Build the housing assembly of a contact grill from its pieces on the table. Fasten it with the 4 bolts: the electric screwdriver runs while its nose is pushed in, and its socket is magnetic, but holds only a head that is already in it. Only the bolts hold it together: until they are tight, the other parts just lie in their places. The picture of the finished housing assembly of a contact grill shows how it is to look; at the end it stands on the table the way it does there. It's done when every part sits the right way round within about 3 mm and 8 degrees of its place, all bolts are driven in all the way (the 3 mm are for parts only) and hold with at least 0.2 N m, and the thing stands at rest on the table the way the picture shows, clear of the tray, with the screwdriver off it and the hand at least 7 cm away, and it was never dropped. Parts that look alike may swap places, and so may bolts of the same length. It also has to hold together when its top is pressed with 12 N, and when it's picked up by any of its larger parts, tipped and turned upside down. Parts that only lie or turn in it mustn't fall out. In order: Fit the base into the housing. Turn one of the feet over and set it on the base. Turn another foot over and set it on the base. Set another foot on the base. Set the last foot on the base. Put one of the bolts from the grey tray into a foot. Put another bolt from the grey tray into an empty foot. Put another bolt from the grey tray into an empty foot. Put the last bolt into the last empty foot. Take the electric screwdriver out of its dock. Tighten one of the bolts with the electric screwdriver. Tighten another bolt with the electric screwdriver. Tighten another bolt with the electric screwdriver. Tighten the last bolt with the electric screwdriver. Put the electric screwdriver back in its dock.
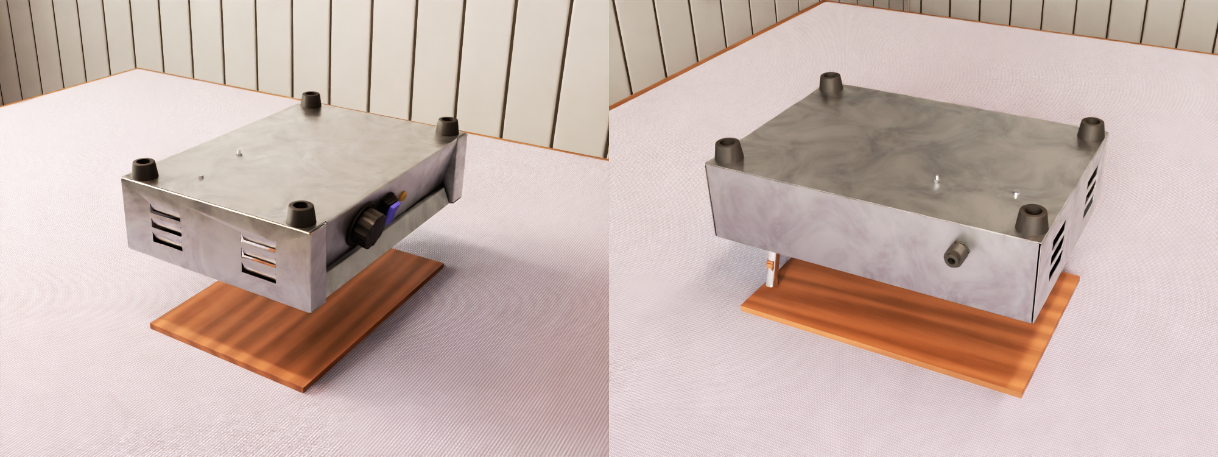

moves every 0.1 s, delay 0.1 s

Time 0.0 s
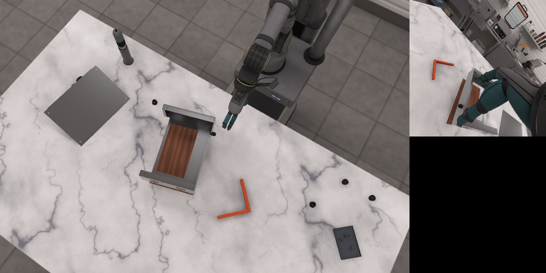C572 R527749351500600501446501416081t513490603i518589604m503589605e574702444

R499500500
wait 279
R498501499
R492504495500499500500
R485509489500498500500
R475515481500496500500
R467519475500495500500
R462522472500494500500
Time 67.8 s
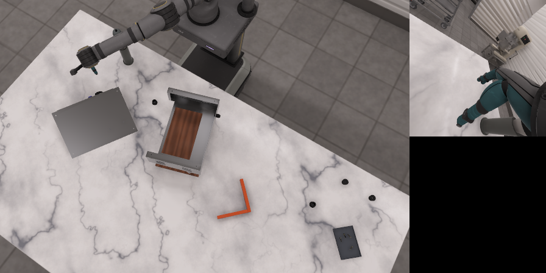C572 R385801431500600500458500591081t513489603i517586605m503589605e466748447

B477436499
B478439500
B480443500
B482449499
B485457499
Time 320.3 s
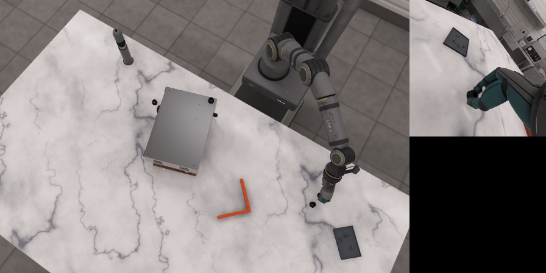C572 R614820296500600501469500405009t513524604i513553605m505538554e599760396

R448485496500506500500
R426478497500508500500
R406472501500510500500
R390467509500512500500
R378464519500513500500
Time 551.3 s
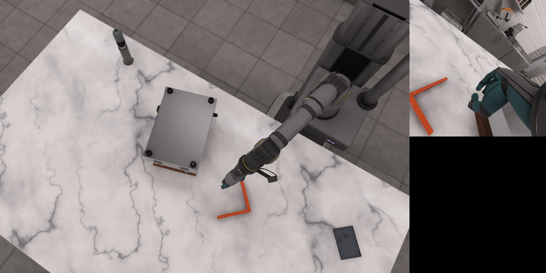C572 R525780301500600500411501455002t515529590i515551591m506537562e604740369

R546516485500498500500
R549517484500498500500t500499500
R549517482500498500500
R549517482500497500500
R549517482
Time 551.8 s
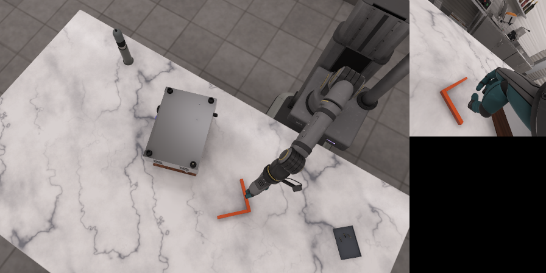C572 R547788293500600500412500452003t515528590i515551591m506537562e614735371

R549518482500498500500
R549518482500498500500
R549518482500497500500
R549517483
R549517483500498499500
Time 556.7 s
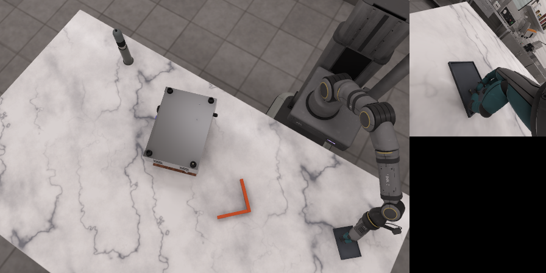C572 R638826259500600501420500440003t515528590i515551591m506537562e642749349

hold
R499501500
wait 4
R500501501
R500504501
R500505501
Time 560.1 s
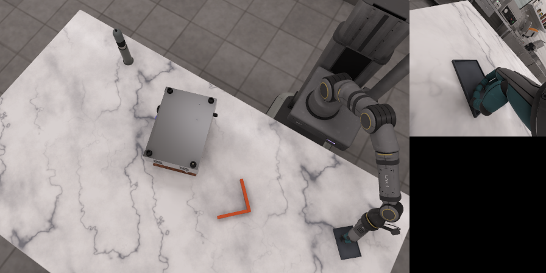C572 R639828259501600500420501440000t515534589i516545590m506538554e643751348

R499497500
R499494500
R499491500
R499492500i500498499
hold
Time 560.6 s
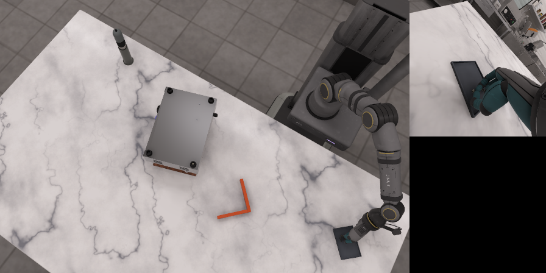C572 R639826259501600501420501440000t515534589i516545590m506538554e644750349

hold
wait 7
Rt501502500
hold
hold
Ri500497499
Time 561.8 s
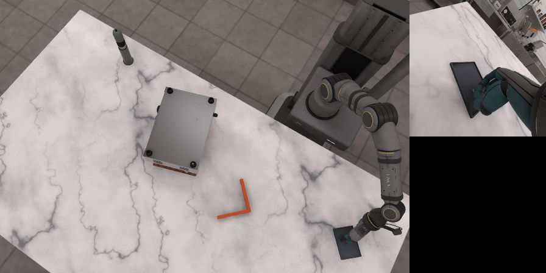C572 R638826259501600501420501440000t515534589i516545591m506538554e644750349

Rt500502499
hold
Ri501497498
Rt500503499
hold
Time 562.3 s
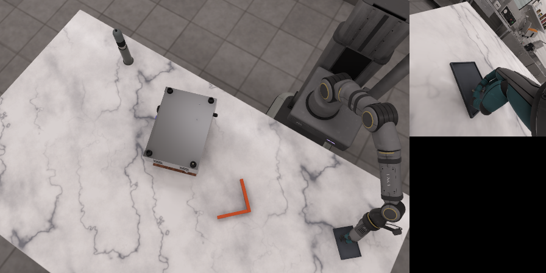C572 R638826259501600501420501440000t515534590i516545591m506538554e644750349

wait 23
Rt500502499
hold
hold
hold
hold
hold
hold
hold
hold
hold
hold
hold
R499494501
R499487501
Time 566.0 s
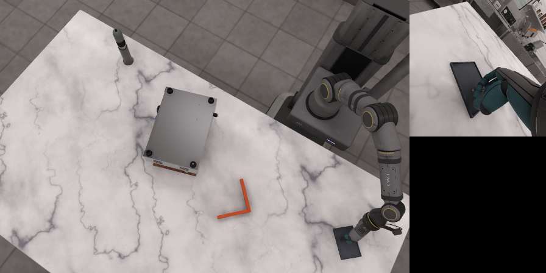C572 R638826259501600501420501440000t515534590i516545591m506538554e644750349

R500486500
hold
hold
R499500501
hold
hold
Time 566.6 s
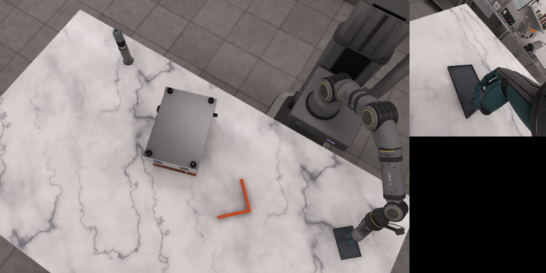C572 R639822259501600501420501440000t515534590i516545591m506538554e644749350

R499499500
hold
R495498500500501500500
R484496501499504499500
R466491501497508498500
R447487503496513497500e479490505
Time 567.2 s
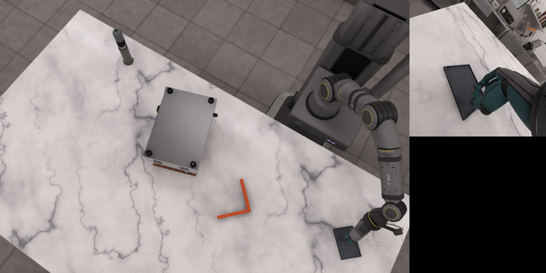C572 R636821259501600500418501443000t515534590i516545591m506538554e643749350

R429482508495517497500
R412478515493522497500e466486512
R398474524491526497500
R386471537489529497500e461482524
R379469552488532498500
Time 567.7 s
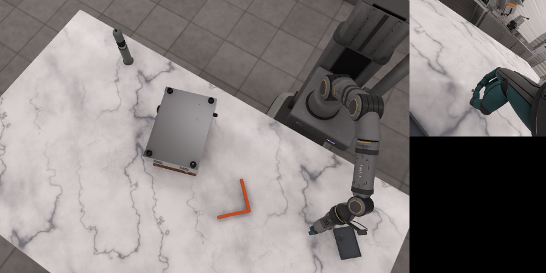C572 R599812264504599488404501471000t515534590i516545591m506538554e631743354

R377468569487535499500e466479537
R380467585486537500500
R387467601485538502500e480481547
R399468614485539504500
R413469623486539506500e498485547
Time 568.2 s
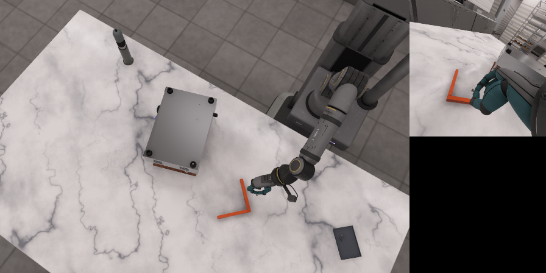C572 R544797300492594466404501527000t515534590i516545591m506538554e617734371

R431471626488537508500
R448474624490535509500
R465478616491532509500
R479482605493528508500
R489485590495524507500
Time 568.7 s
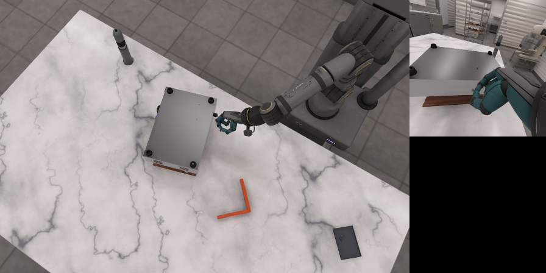C572 R516785355460584462432501574000t515534590i516545591m506538554e621728390

R496488573496520506500
R499491554498515505500e513499507
R501494536499510503500
R501497520
hold
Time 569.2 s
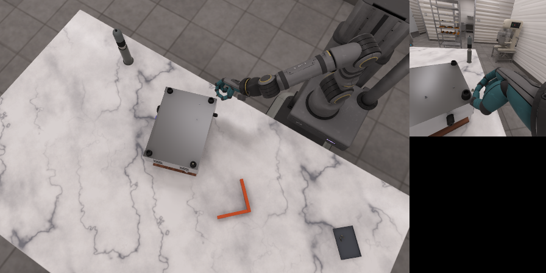C572 R514780382445578470452501588000t515534590i516545591m506538554e628727396

R499500501500501500500
hold
hold
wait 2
R500502500
R500504500
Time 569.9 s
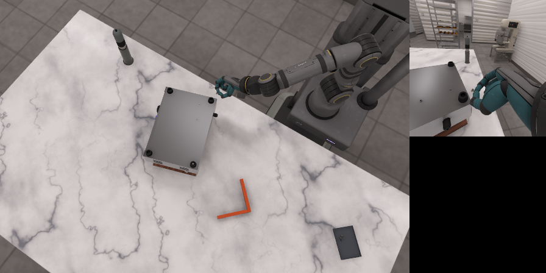C572 R514780384444578471454501589000t515534590i516545591m506538554e628727396

R500506499
R500506499
R499505499
hold
hold
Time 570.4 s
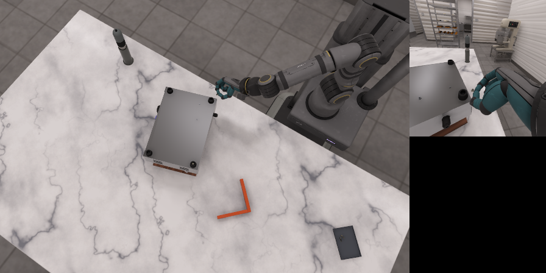C572 R515782384444578471454501589000t515534590i516545591m506538554e628727396

R500500500
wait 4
Ri500496498
hold
hold
Ri501497498
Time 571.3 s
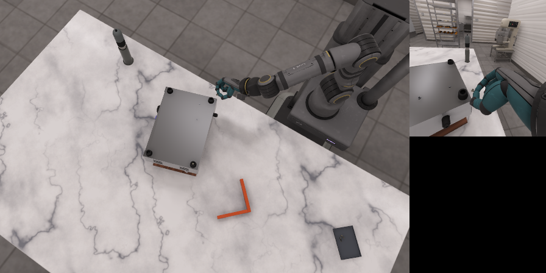C572 R514782384444578471454501589000t515534590i516545591m506538554e628727396

hold
hold
hold
hold
hold
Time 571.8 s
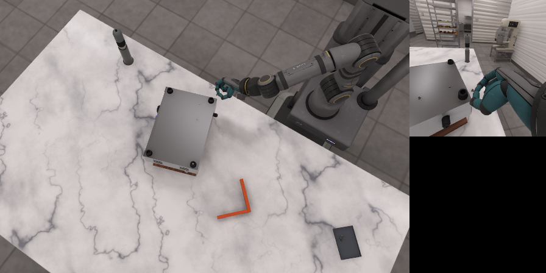C572 R515782384444578471454501589000t515534590i516545591m506538554e628727396

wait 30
Rt501502500
hold
hold
hold
Rt500502499
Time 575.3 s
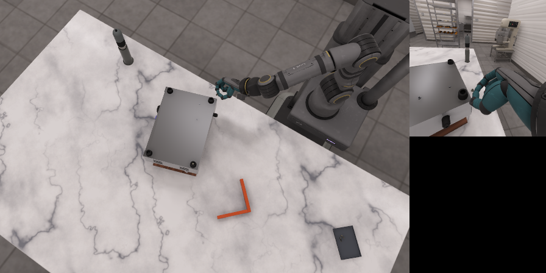C572 R514782384444578471454501589000t516534590i516545591m506538554e628727396

hold
hold
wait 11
R495501498
R491501495
R487502493
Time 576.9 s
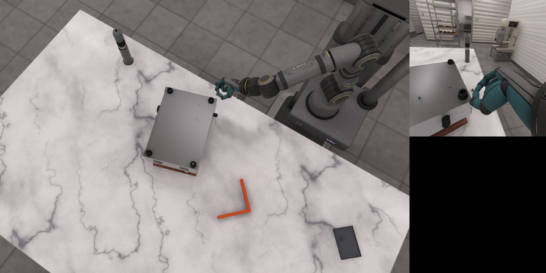C572 R514782384444578471454501589000t516534590i516545591m506538554e627727396

R486503493
R487503494
R489503494
R493504496
R496505498
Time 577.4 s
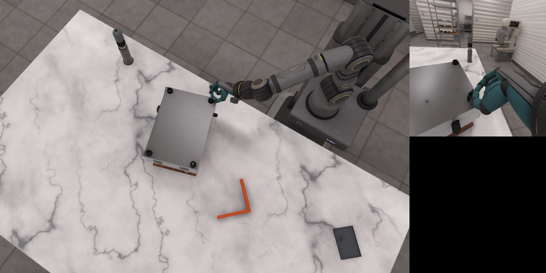C572 R509784381445578471454501589000t516534590i516545591m506538554e621728394

hold
hold
hold
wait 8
Rt500501500i500499500
Rt500499500i500501500
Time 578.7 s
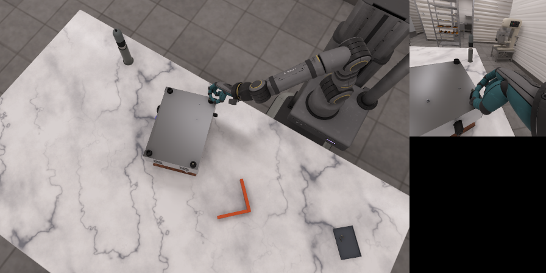C572 R508785381444578471454501589000t516534590i516545591m506538554e620728394

Rt500498500i500502500
Rt500497500i500503500
Rt500495500i500505500m500499502
Ri499504500m500499504
Rt499497500m500499506
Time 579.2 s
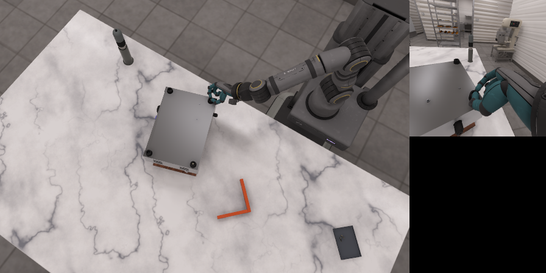C572 R508785381444578471454501589000t515530590i516549591m506537555e620728394

Rm499500505
Rm499500504
hold
Rm500500502
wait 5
R500497500
R500494500502500498500
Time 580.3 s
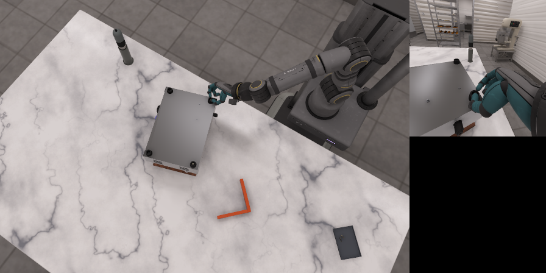C572 R508785381444578471454501589003t515528590i515551591m505536562e620728394

R501493500505500491500
R502495500509500483500
R502497500511500478500
R502498500512500475500
R503498500513499474500
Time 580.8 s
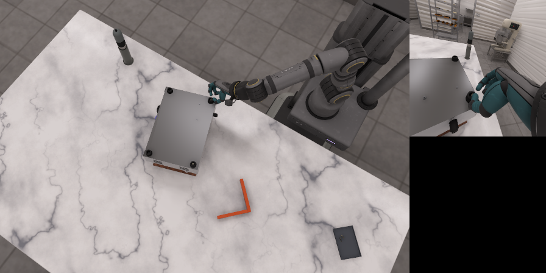C572 R509783382455586477455500589003t515528590i515551591m505536562e616729392

R503498500513499475500
R503498500512500476500
R502499500511500480500
R501500499507500487500
R501500499503500494500
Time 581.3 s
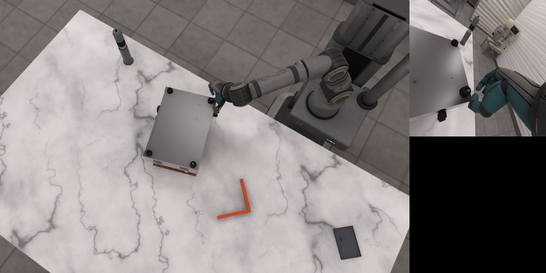C572 R512783383495600497454501589003t515528590i515551591m505536562e603735388

hold
hold
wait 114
R500498499
R502494498500499500500
R509493490500497500500
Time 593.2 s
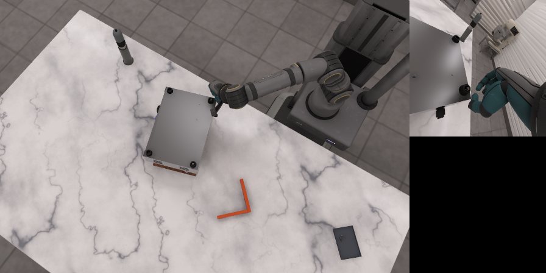C572 R512783382501600499455501589003t515528590i515551591m505536562e600736387

R520495479501494500500
R530500468501490501500
R536505462501488501500
R539510459501487500500
R540513458501487500500
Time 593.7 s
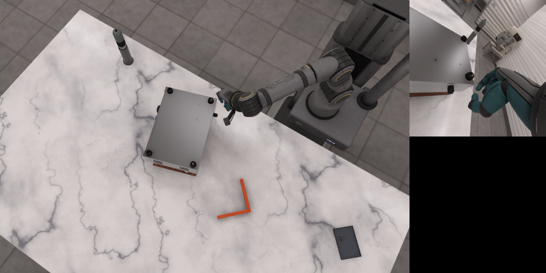C572 R522781372499600500445499583003t515528590i515551591m505536562e609732387

R541514457500487500500
R540514457500487500500t500499500i499501500
R540514457500488500500
R540514457501487500500
R540514457501487500500
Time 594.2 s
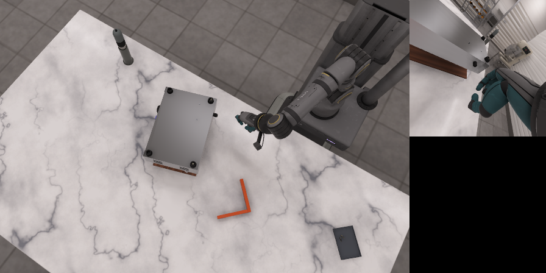C572 R540788353498600501429498570003t514528590i515551591m505536562e619729388

R540514458501487500500
R540514458500487500500
R540514458500487500500
R540514458500487500500
R540514458500487500500
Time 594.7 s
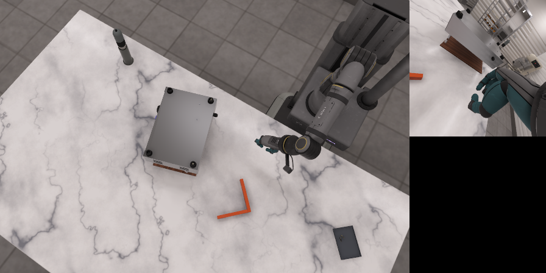C572 R559794333497600502416496554004t514527590i515552591m505536562e623729386

R540515458500487500500
R540515458500487500500
R540515457500487500500
R540515457500487500500e491508478
R539515458500487500500
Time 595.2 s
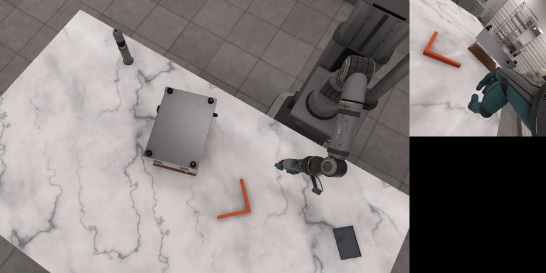C572 R578801314496600502407495536004t514527590i515552591m505536562e622730379

R539514458500488501500
R540514458499487501500
R540515457499487501500
R540515457499487500500
R540515457500487500500
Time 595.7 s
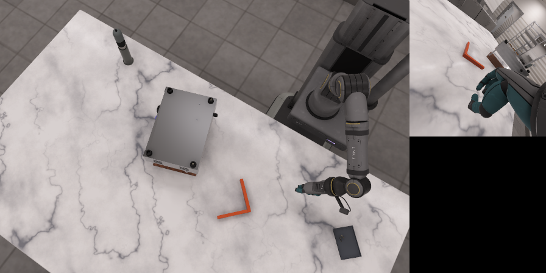C572 R594807296494600501402494518004t514527590i515552591m505536562e619736366

R540515459500487500500
R539515459500487501500
R539515460499487501500
R539515459499487501500
R538514460499487500500e515531472
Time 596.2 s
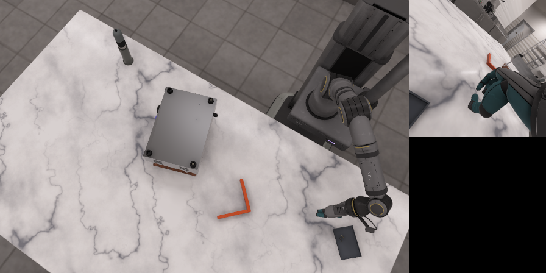C572 R615815275493600501400493496004t514527590i515552591m505536562e623747351

R536514461499487500500
R527513470499490500500
R517511481499494501500
R507507491
R502503497499499500500
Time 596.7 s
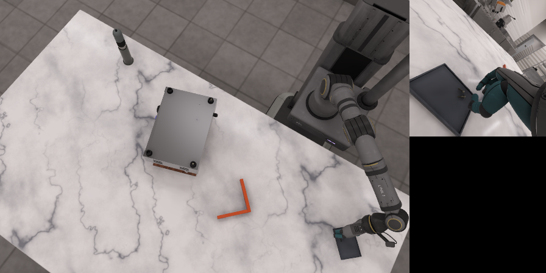C572 R629822260492600499402492479004t514527590i515552591m505536562e631760340

hold
hold
hold
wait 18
R499501498500499500500
R499504495500498500500
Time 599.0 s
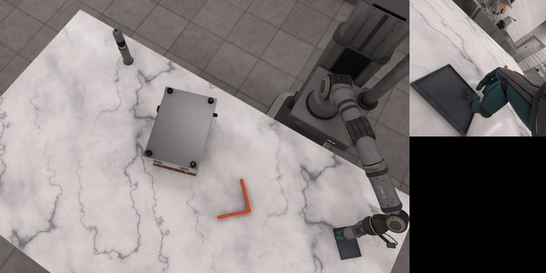C572 R630822259492600498403492478004t514527590i515552591m505536562e631761340

R499507492500497500500
R499508491500496500500
R499507492500496500500
R500507495
R500505498
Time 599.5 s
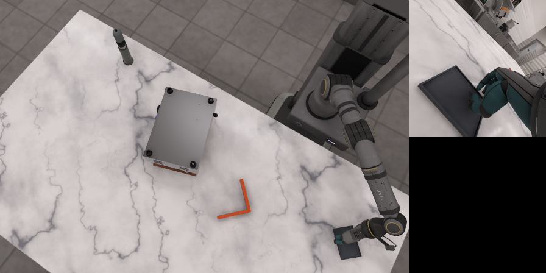C572 R630826255492600498404492474004t514527590i515552591m505536562e632764338

hold
hold
R499500500
hold
hold
hold
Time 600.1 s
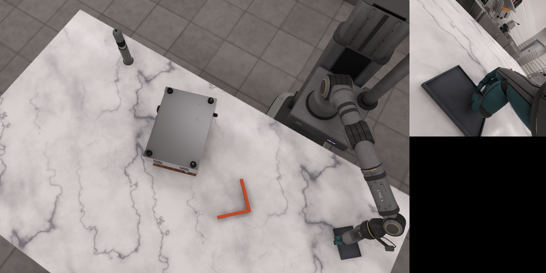C572 R630827255492600498404492473004t514527590i515552591m505536562e632765338

hold
R499501501
R499503501
R499505502
hold
R498503501
R498502500t500499502
Rt499500502i500498500
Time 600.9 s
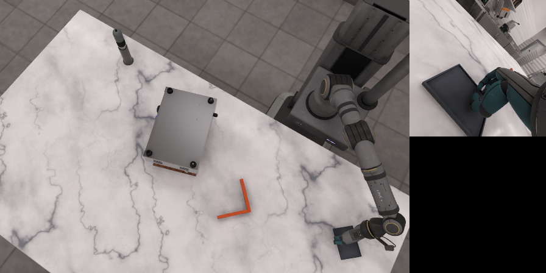C572 R630828255492600498404492473003t515529589i515552591m505536562e632765338

R499501501t500501501i500498499m500500499
Rt500503499i500497499m500500497
Rt500503498
R499500500i500498500m500500497
R499501500t500502500i500498500m500500497
